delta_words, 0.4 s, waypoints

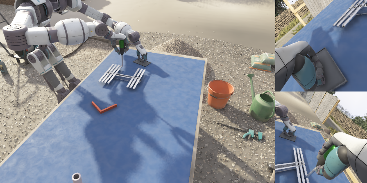R -103 640 1353, 17 98 9, 82 -20 53, 20, tips 21 37 153, 33 76 155, 9 79 154. L 56 966 1802, 2 100 -2, -75 3 66, 0, tips 24 -49 133, 28 -65 135, 9 -55 86. Base. Camera 968, 1 59 81, 100 -2 0

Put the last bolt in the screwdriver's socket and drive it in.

R right 0 close 15t501528490i498489496m500485493 L left 1 up 2t500497499i500502499m500500499 B500500500
